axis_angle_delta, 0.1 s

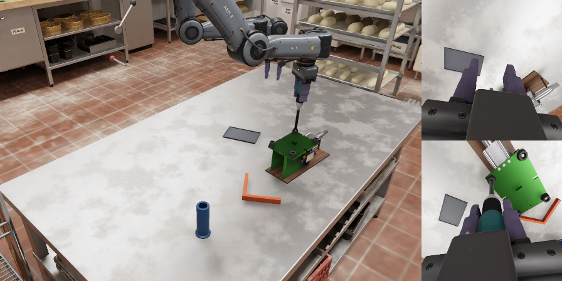R 475 34 1032, 0 0 -100, 19 -98 0, 34. L 430 301 1001, 0 0 -100, 93 -38 0, 40. Base. Camera 51 -1183 1616, 6 84 -53, 100 -7 1

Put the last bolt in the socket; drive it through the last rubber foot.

right position: 0.0 0.0 0.1; gripper: 2.5
left position: 0.0 0.0 0.0
base: 0.0 0.0 0.0
